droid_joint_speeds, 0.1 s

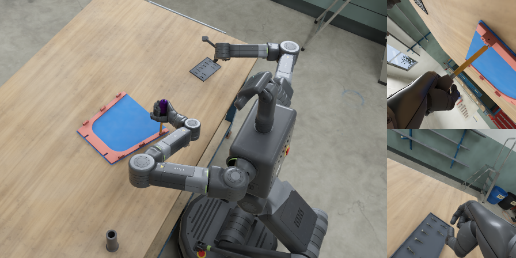R joints 52 83 -48 115 44 -101 128, 422 -529 69, 23 -6 -97, -11 -99 3, 0, tips 17 36 106, 18 58 108, 7 43 74, -10 40 66, -21 39 60. L joints 95 21 -103 125 -1 -88 3, 519 6 160, 93 36 -10, -34 92 20, 0, tips 35 -62 103, 19 -35 71, 5 -34 71, -9 -29 68, -21 -28 66. Torso joints 185. Base. Camera -3 1028 1631, 17 -57 -80, -89 -44 12

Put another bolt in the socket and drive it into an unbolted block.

[0.00, 0.00, 0.00, 0.00, 0.00, 0.00, 0.00, 1.00, 0.000, 0.000, 0.000, 0.000, 0.000, 0.000, 0.000, 0.000, 0.000, 0.000, 0.000, 0.000, 0.000, 0.000, 0.000, -0.01, 0.01, 0.00, -0.01, -0.01, 0.01, 0.00, 1.00, 0.000, 0.000, 0.000, 0.000, 0.000, 0.000, 0.000, 0.000, 0.000, 0.000, 0.000, 0.000, 0.000, 0.000, 0.000, 0.000, 0.000, 0.000, 0.00]
